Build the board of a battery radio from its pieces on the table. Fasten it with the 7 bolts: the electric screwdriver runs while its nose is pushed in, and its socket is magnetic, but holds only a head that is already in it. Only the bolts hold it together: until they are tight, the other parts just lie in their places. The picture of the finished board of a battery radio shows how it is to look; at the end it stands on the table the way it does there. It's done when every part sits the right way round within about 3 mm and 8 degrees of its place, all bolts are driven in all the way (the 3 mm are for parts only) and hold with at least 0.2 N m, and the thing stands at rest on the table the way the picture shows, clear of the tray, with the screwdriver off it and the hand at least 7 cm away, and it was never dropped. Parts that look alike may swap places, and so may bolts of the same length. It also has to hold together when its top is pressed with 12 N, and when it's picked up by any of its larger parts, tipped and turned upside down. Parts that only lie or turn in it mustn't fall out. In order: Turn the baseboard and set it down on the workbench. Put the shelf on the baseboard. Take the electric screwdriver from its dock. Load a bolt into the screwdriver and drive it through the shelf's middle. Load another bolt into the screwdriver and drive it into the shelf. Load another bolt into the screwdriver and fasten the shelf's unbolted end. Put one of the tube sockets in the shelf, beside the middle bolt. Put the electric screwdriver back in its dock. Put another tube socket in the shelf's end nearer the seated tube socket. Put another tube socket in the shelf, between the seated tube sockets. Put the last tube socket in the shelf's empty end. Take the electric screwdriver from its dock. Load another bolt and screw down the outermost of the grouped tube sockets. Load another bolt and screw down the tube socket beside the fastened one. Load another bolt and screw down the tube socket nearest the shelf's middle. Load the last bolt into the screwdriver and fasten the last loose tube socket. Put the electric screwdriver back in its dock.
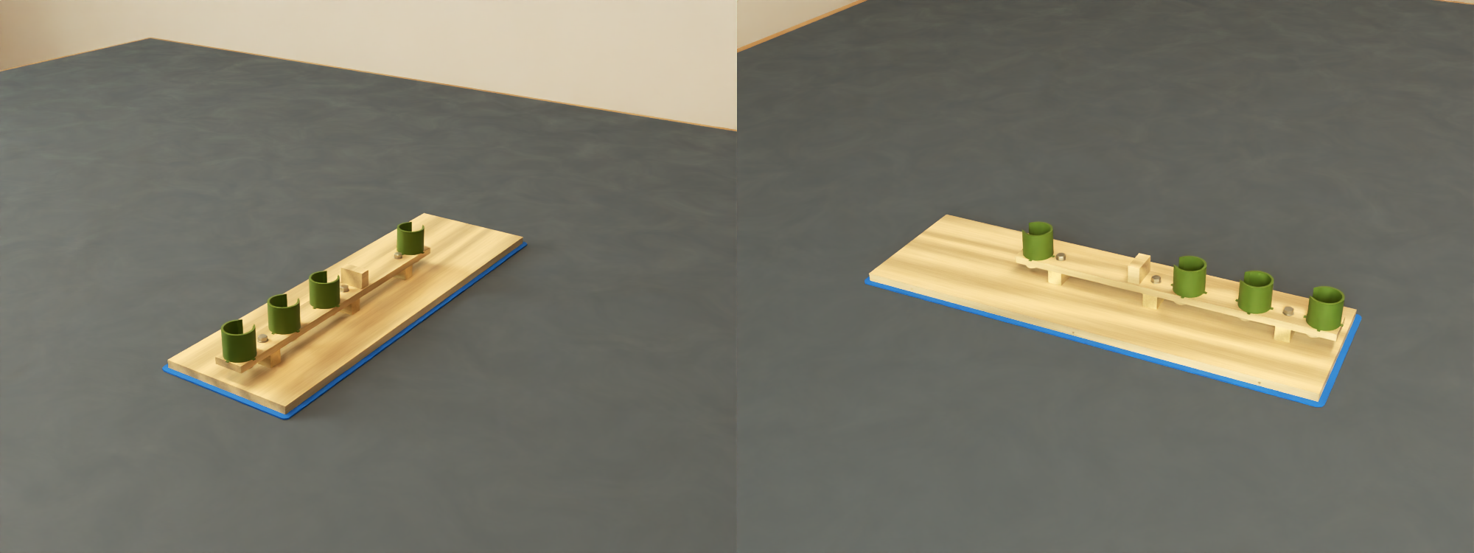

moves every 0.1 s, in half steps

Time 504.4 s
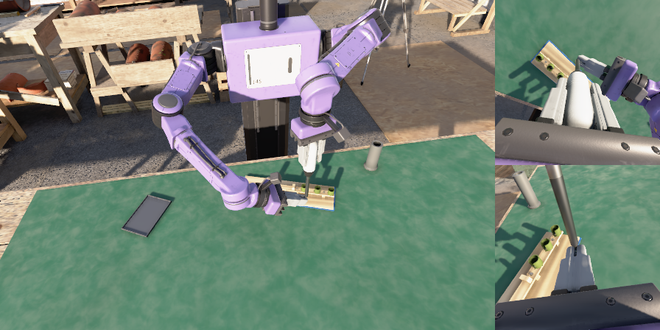C543 R527676393589542518520500402001e428625444 L528637393500600501407501464032e575582462

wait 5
L500500502500496500500
L500500502500470500500
L500500502500438500500
L500500502500414500500
L500500502500402500500e491482507
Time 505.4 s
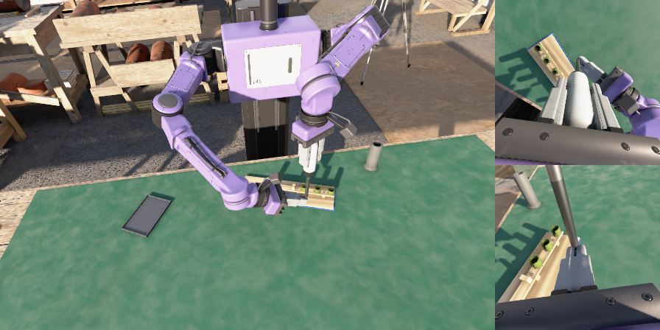C543 R527676393589542518520500402000e428625444 L528637393500600501423501436031e574580462

L500498502500400500500
L500498502500400500500
L500498500500400500500
L498498500500400500500
L500496500502398500500
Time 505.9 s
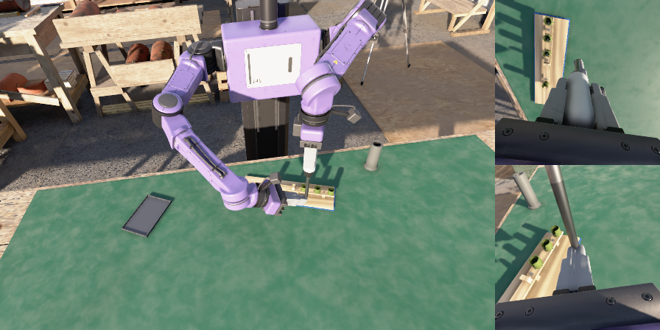C543 R527676393589542518520500402000e428625444 L528637393500600500481500402032e571576464

L500496500502398502500
L500496502500398502500
L500498502500404500500
L500498502500430500500
L500500502
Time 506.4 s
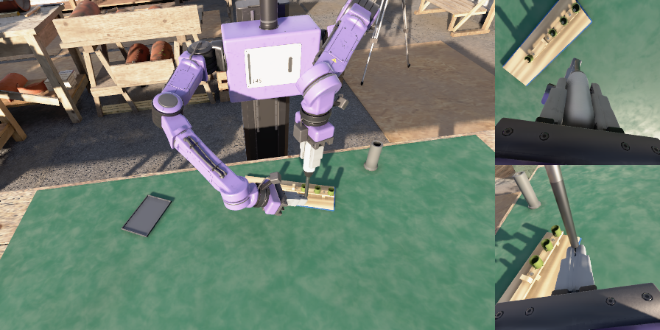C543 R527676393589542518520500402001e428625444 L527637393500600501543501410032e567573467

hold
L500498502
L500496502
L500494502
hold
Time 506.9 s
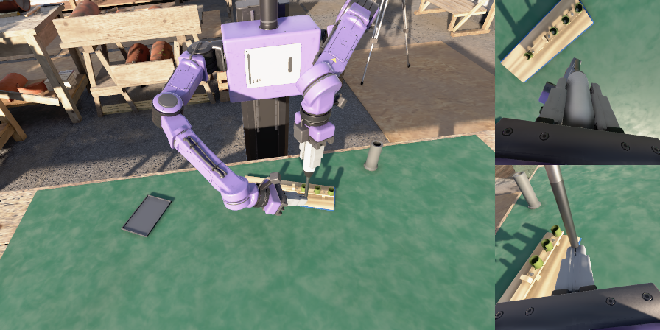C543 R527676393589542518520500402001e428625444 L527637393500600500546500411032e567573467

hold
hold
hold
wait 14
R500502502500500502514
R500502502500500502508
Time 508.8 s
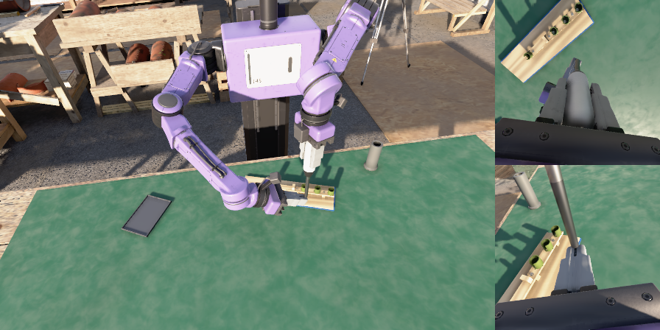C543 R527676393589542518520500402010e428625444 L527637393499600500545501411032e567573467

hold
hold
R500498500 L500496500
L500494502
R496496500 L500488502
R492494499 L500482502
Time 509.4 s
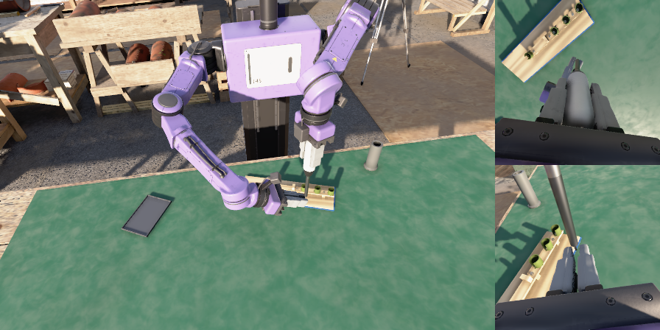C543 R527676393589543518520500402009e428624444 L527636393499600501545501411032e567573467

R480486496 L498474502498502500500
R460476494 L495468506498506500500
R443460490e458484514 L486470517500522500500e505490507
R429444490 L475478531500540500500
R427432490 L458494550500568500500
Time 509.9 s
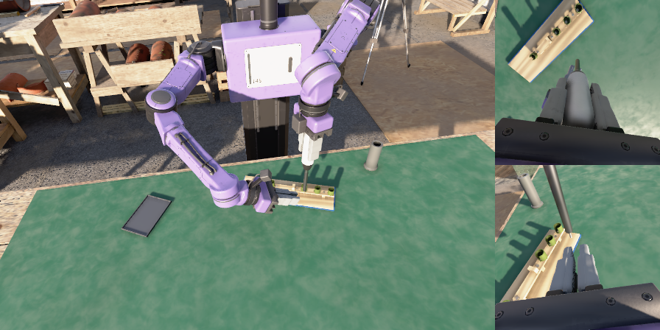C543 R519671392589543518520500402009e422622446 L526631395499600500537501407032e567571468

R424424492 L444508568500594500500
R432426495 L431522585500616500500e521486512
R440432496 L421530598500630498500
R454448497 L421536598500632500500
R466462496 L426540591500624500500
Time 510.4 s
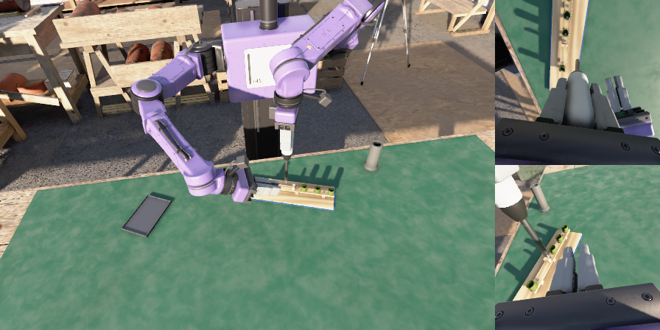C543 R506657390589543517520499402009e414615450 L513636411501600500463500407032e570568471

R480478498 L440544576502604500500
R490488499 L452548557502578500500
L468550539502552500500e502524480
L482546522500528502500
L493538511
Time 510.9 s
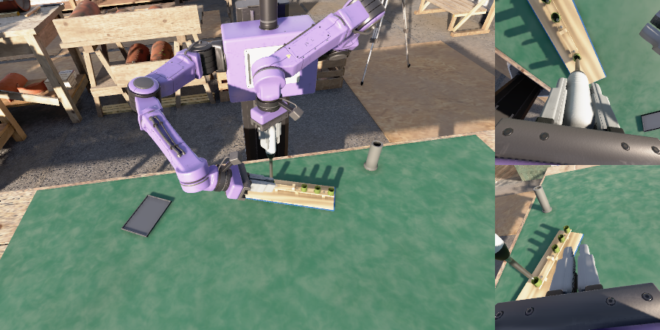C543 R503654390589543518520500402009e412614450 L504645422501600500421501439032e571572468

L498528504500504500500
L500516504
L500508502
L500502500500500500500
hold
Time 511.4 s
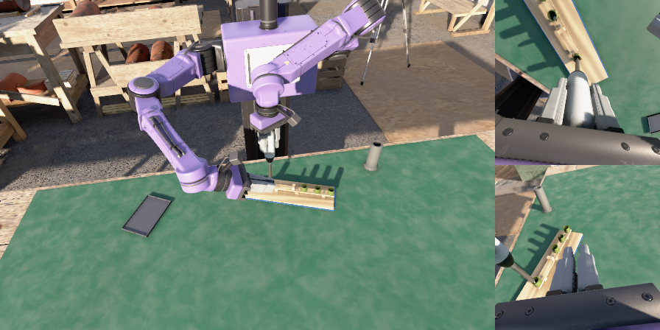C543 R503654390589543518520500402009e412614450 L503649423501600500419501441032e571573467

hold
hold
hold
hold
hold
hold
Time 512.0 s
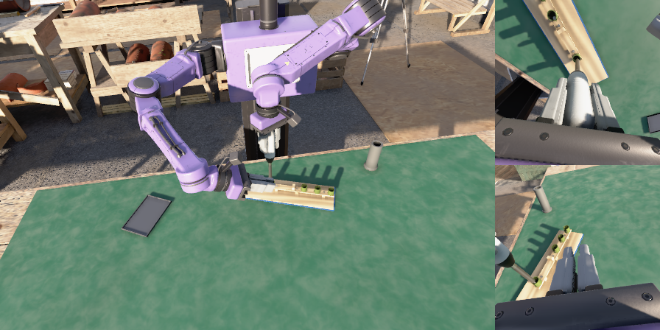C543 R503655390589543518520500402009e412614450 L503649423501600500419501441032e571573467

hold
hold
hold
hold
hold
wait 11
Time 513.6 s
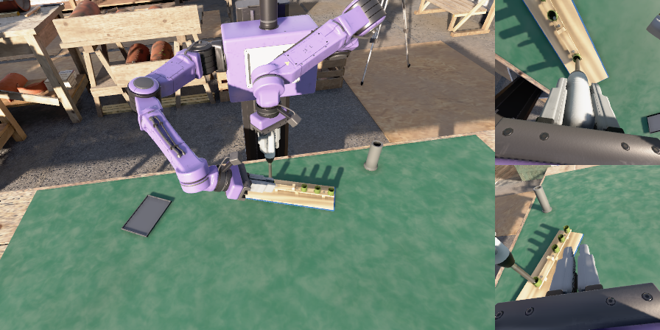C543 R503655390589543518520500402009e412614450 L503649423501600500419501441032e571573467

hold
hold
hold
hold
hold
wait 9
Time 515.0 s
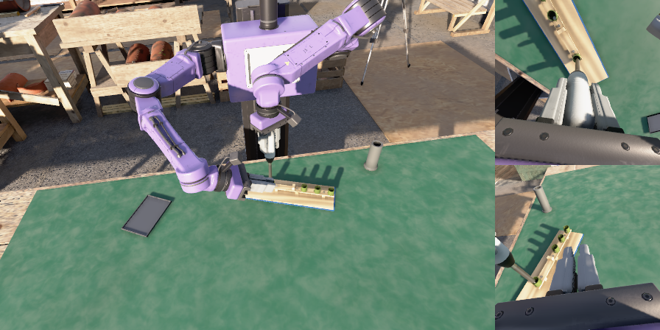C543 R503654390589543518520500402009e412614450 L503649423501600500419501441032e571573467

hold
hold
hold
hold
hold
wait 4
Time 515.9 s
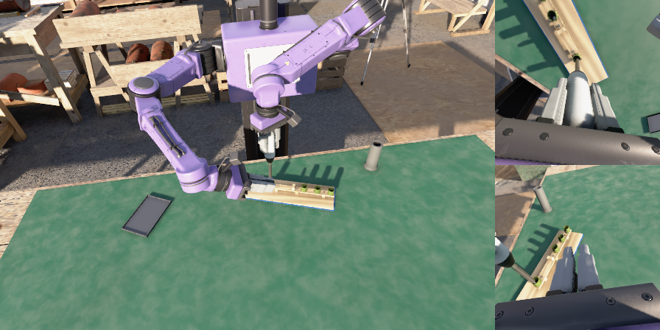C543 R503654390589543518520500402009e412614450 L503649423501600500419501441032e571573467

hold
hold
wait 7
L500498502
L500502502
L500504502
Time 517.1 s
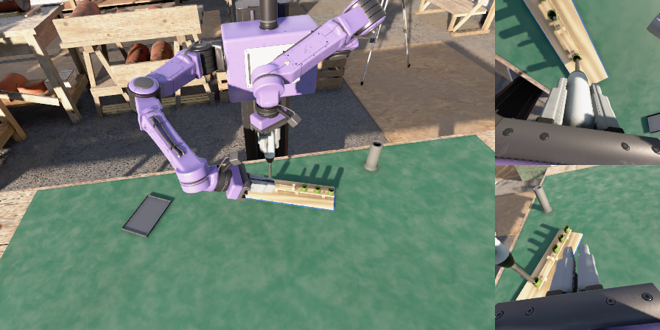C543 R503654390589543518520500402009e412614450 L503650423501600500419501441032e571573467

L500508502
L500510502
L500512500
L500510500
L500508500
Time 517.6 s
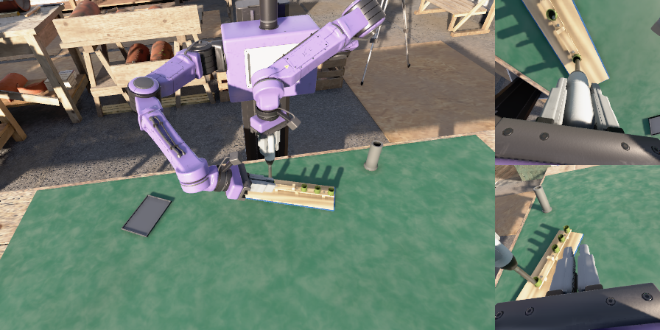C543 R503654390589543518520500402009e412614450 L503652423500600501420501441032e571574466

hold
hold
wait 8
L500500500
L500502500
L500504500
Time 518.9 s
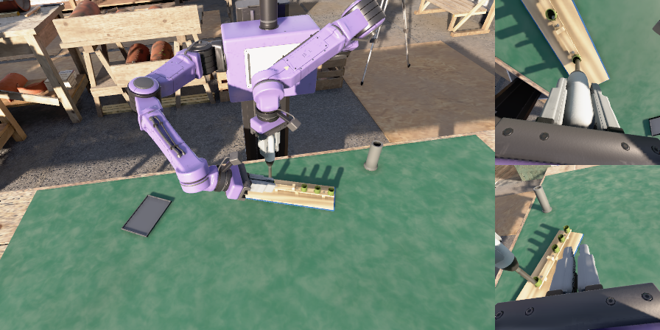C543 R503654390589543518520500402009e412614450 L503653423501600501419501441032e571574466

L500506502
L500506502
hold
L500506500
hold
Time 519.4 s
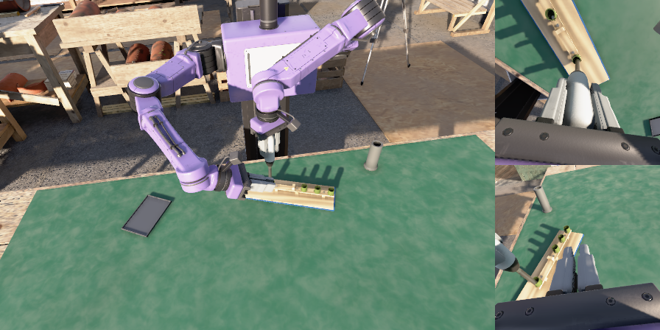C543 R503654390589543518520500402009e412614450 L503654423501600500419501441032e570574466

hold
L502506500
L500506502
hold
L498506500
hold
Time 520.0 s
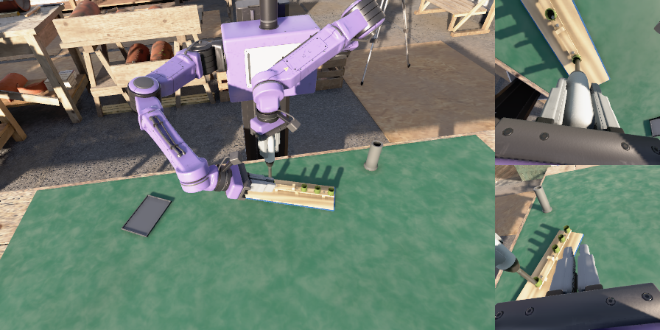C543 R503654390589543518520500402009e412614450 L503654423501600500419501441032e570574466

L500506498
L502506500
hold
L500506502
hold
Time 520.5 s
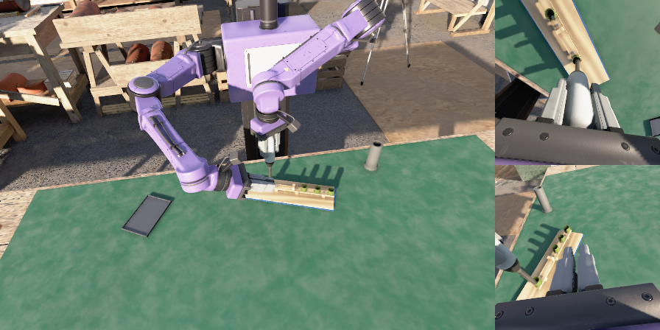C543 R503654390589543518520500402009e412614450 L503654423500600500419501441032e571575466

L498506500
hold
L500508500
hold
L502508502
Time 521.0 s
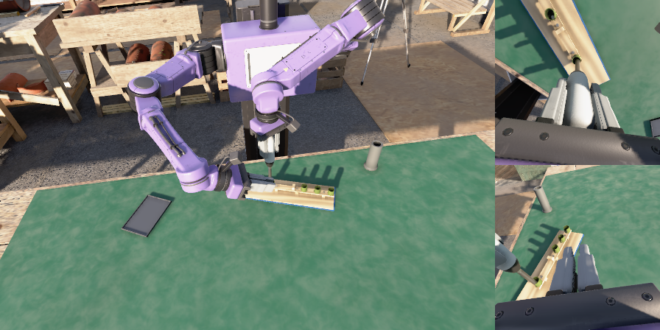C543 R503654390589543518520500402009e412614450 L503654423501600500419501441032e570575465

hold
L500506502
L498506500
hold
L500508500
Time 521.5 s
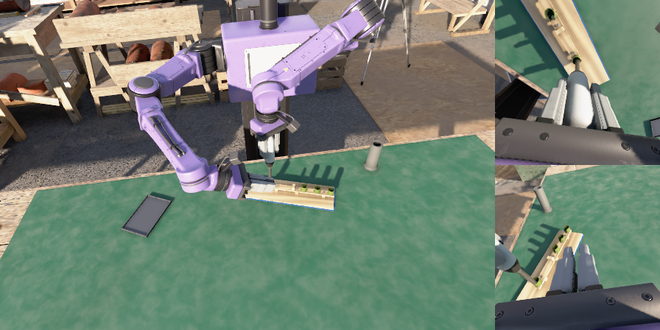C543 R503654390589543518520500402009e412614450 L503654423501600500420501441032e570575465

hold
hold
hold
L500508500
hold
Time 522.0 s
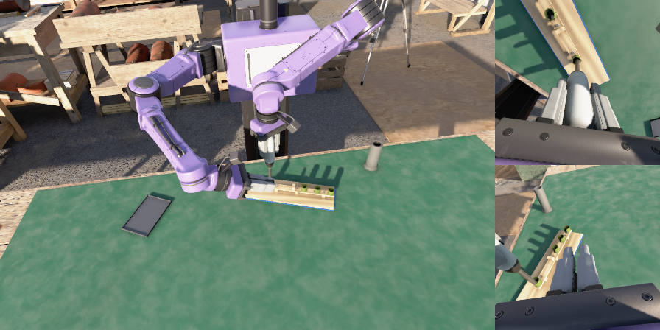C543 R503654390589543518520500402009e412614450 L503655423501600500419501441032e570575465

hold
L500508500
hold
hold
L500508500
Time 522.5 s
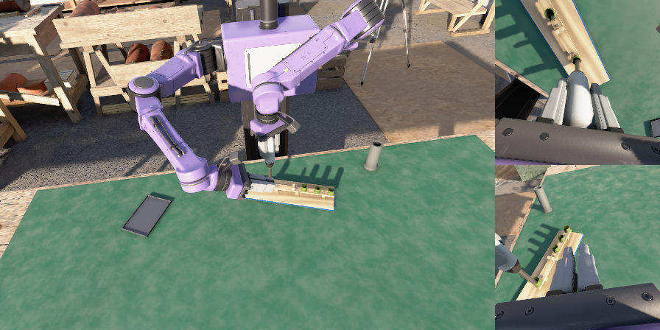C543 R503654390589543518520500402009e412614450 L503655423501600500419501441032e570575465

hold
L500508500
hold
L500508500
hold
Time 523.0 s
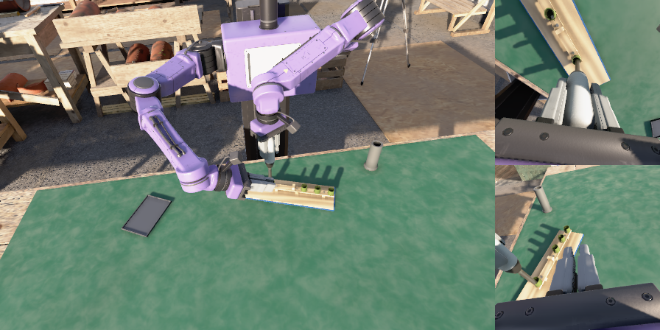C543 R503654390589543518520500402009e412614450 L503655423501600500419501441032e570575465

L500508500
hold
L500508500
hold
hold
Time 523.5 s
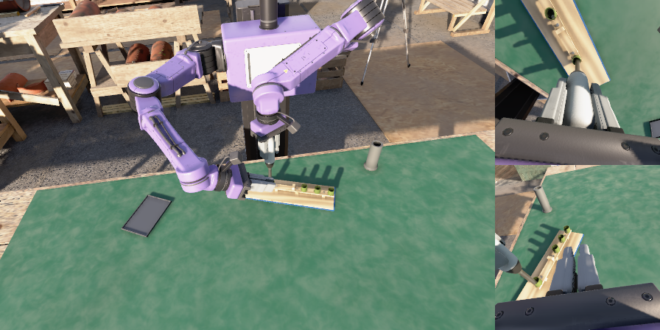C543 R503654390589543518520500402009e412614450 L503655423501600500420501440032e570575465

L500508500
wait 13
L500506500
L500502500
L504500498500500504500
L512498497501500510500
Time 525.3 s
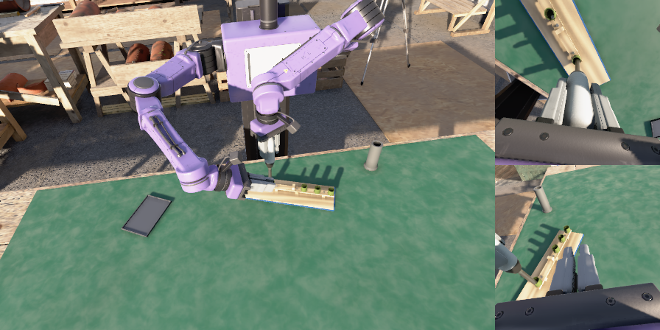C543 R503654390589543518520500402009e412614450 L503655423500600500419501441032e570575465

L525500495504500521500
L537502490507500531500
L546506487510500537500
L550508487510500541500
L549512489510500539500
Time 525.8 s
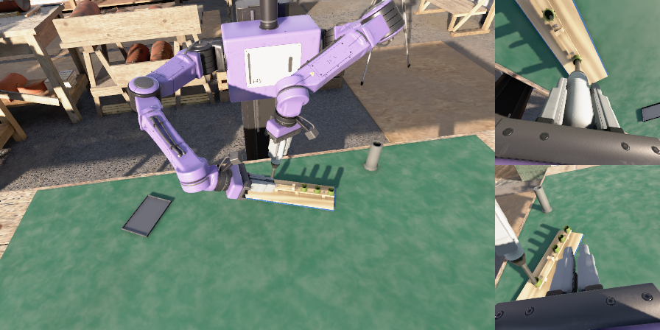C543 R504654390589543518520500402009e412614450 L510655421481598505420488441032e586579465

R500500500 L547512489510500539500
L541504490509500533500
L533490491505500525500
L527470495
L522456498501500506500e527500515
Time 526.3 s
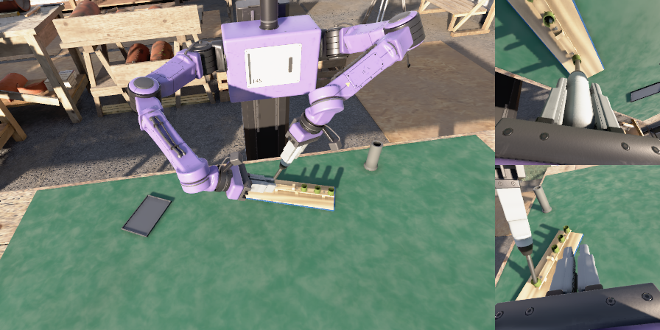C543 R504655390589543518520500402009e412614450 L518655419460591510425474440032e602586466

L530450505500500500500
L539448508500500496500
L557450516499500492500
L574454524497500488500
L589456532498500486500
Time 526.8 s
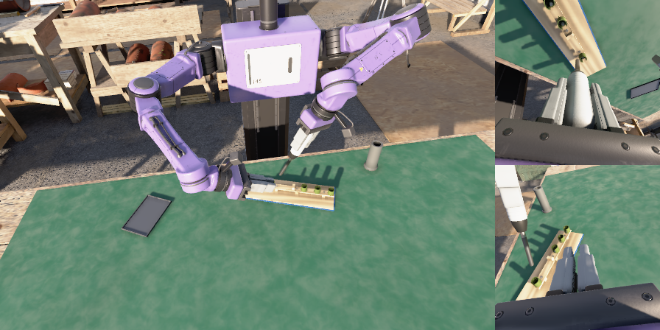C543 R504654390589543518520500402009e412614450 L527646421463592509424476440032e608582472

L603458535496500483500
L611462538498500484500
L612464540496500481500e561488567
L612464540498500482500
L610464540496500481500
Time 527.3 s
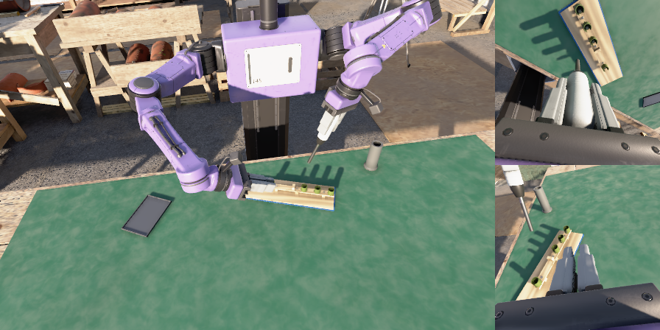C543 R504654390589543518520500402009e412614450 L547638429473596506422482440032e620579485

L610464540496500481500
L610466540496500481500
L610464540496500479500
L610466540498500480500
L609466538498500480500
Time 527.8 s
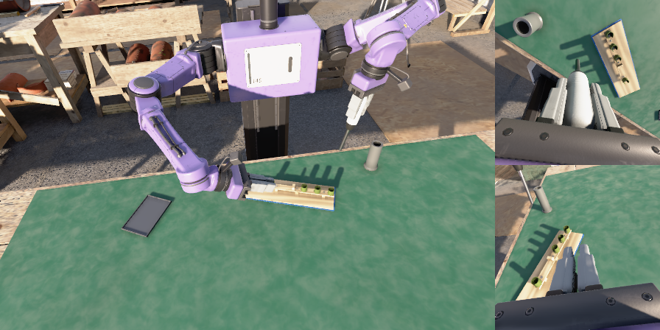C543 R504654390589543518520500402009e412613450 L569631436485599503420490440032e629579500

L609466538498500482500
L603468535496500481500e534530560
L597474535496500483500
L581486529498500486500
L564496523499500488500
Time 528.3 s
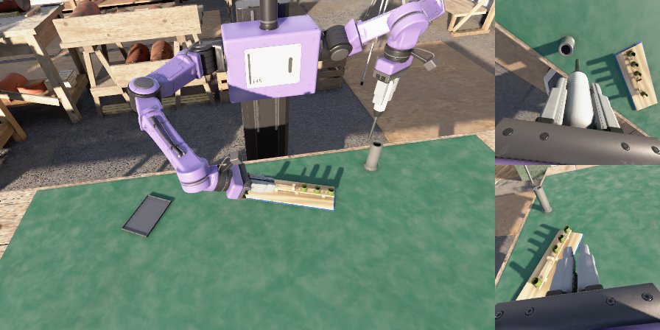C543 R504654390589543518520500402009e412614450 L589626443496600500420497441032e636585512

L543508515e516530518
L523516509
L512518503
L504514502
L502508502
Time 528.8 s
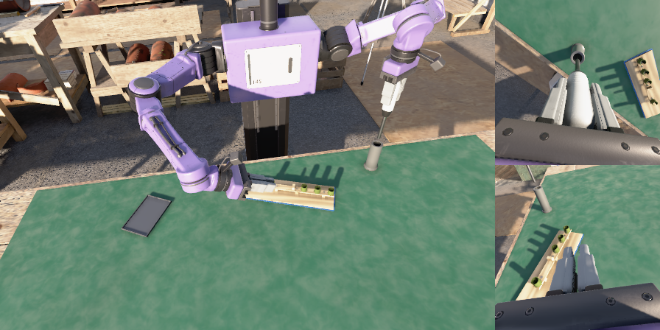C543 R504654390589543518520500402009e412614450 L595628445500600501420500441032e638589514

L500504502
hold
hold
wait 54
L500502500
L500506500
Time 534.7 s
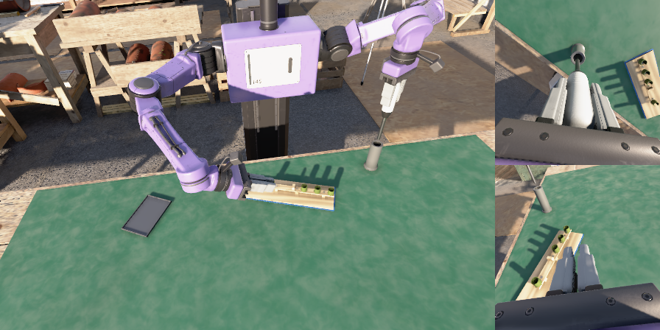C543 R504654390589543518520500402009e412614450 L595629445500600501420500441032e638590514

L500518500
L500530500
L500546500
L500558500
L500568500
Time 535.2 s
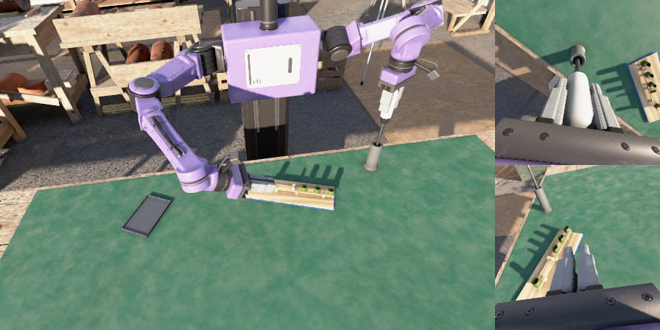C543 R504654390589543518520500402009e412614450 L595635445500600501420500441032e640593514

L500572500
L500572500
L500568500
L500558500
L500550500
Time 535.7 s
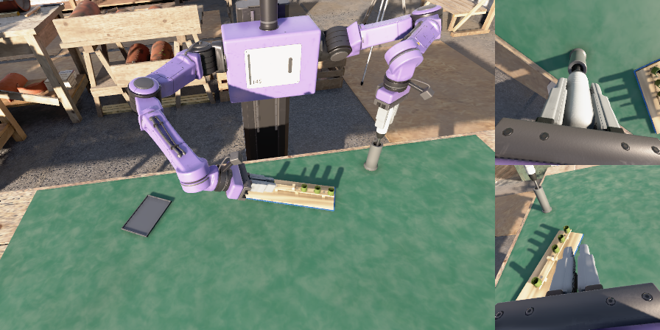C543 R504654390589543518520500402009e412614450 L595650445500600501420501441032e641598514

L500538502
L500528502
L500522502
L498520502
L498516502
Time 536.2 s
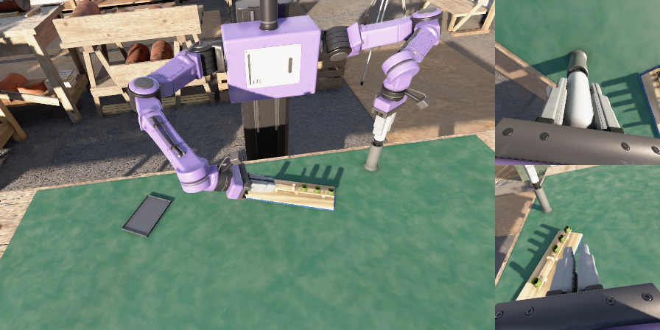C543 R504654390589543518520500402009e412614450 L595657445500600501420500441032e641600514

L498512502
hold
hold
hold
hold
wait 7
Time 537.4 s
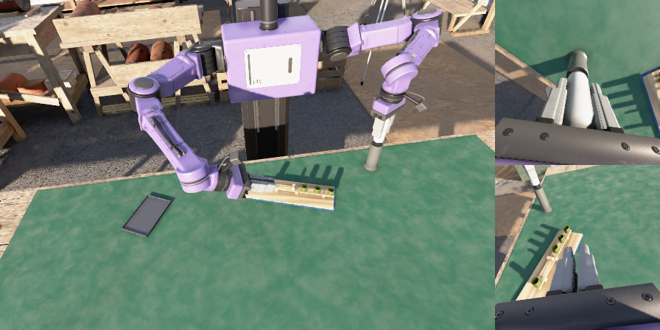C543 R504654390589543518520500402009e412614450 L595659445500600501420500441032e642600514

L500498500498500500524
L500500500
hold
L500498500
L500492500
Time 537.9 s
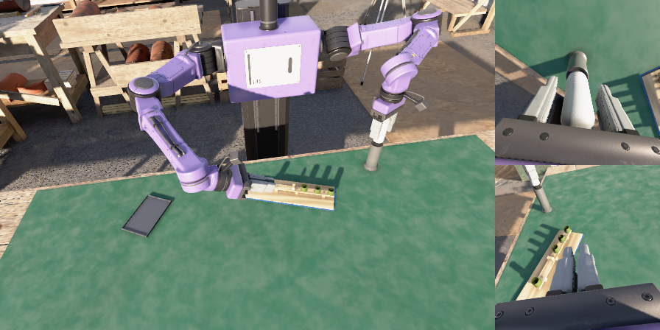C543 R504654390589543518520500402009e412614450 L595659445500600500420500441056e642601514

L500478500
L502462500
L502442500e498488500
L500424500
L498412500
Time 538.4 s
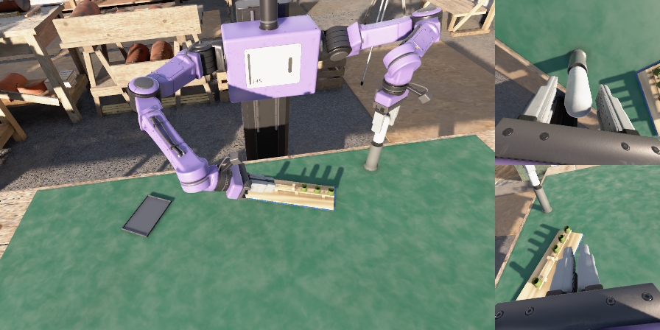C543 R504654390589543518520500402009e412614450 L595651445500600500420500441056e641599514

L498406500
L498408496502492498500
L501416492502478498500
L502432480500456500500
L503450470500432500500
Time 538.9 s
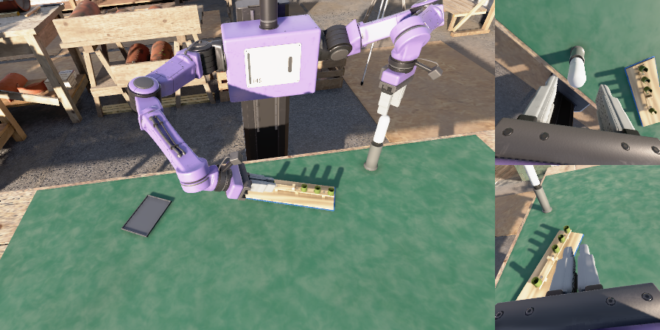C543 R504654390589543518520500402009e412613450 L595634444501600500425501433056e639591513

L505468456500408500500e474454477
L506484448500386500500
L506494442500378498500
L506498444500380498500
L505498450498396498500e469458473
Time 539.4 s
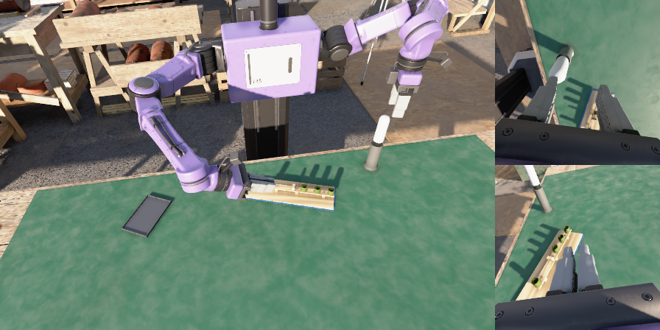C543 R504654390589543518520500402009e412614450 L596630434501600501489501401056e633580508

L504498460498412500500
L503500470498434500500
L502500480498454500500
L501500488498472500500
L501500494
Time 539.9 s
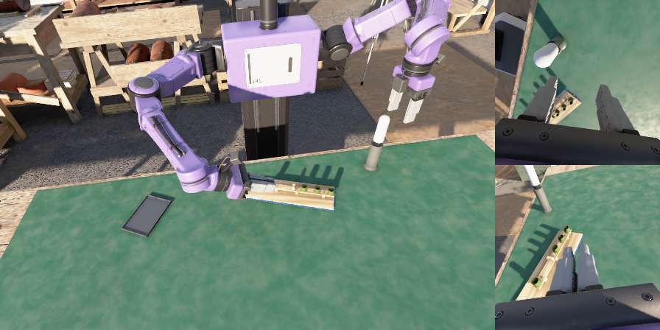C543 R504654390589543518520500402009e412614450 L596630428501600500534500406056e629575505

hold
hold
hold
hold
hold
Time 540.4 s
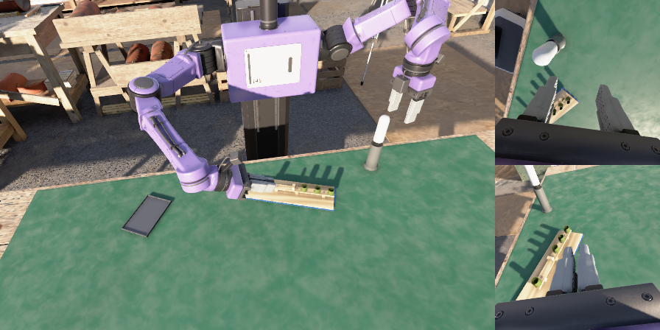C543 R504654390589543518520500402009e412614450 L596630427501600500536500407056e629575505

hold
hold
hold
hold
hold
